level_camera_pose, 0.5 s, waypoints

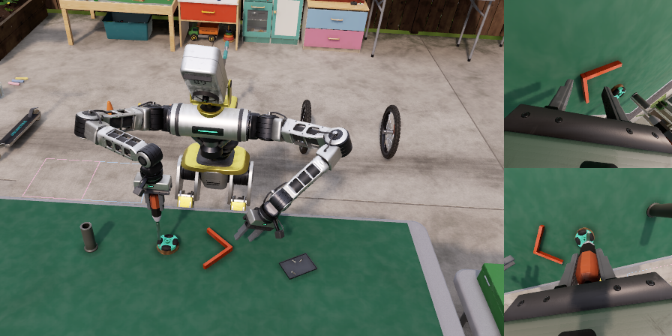R -268 1061 1117, 0 100 0, -100 0 9, 30. L 32 1196 1117, -54 84 -3, -77 -51 -39, 54. Base. Camera 1286, 3 62 78, 100 -5 0
R433765529500600500400500509030 L508799529446584497423449461054 B500500500

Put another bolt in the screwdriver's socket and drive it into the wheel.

R433765529500600500400500510000 L528800526467594498470488406032 B500500501
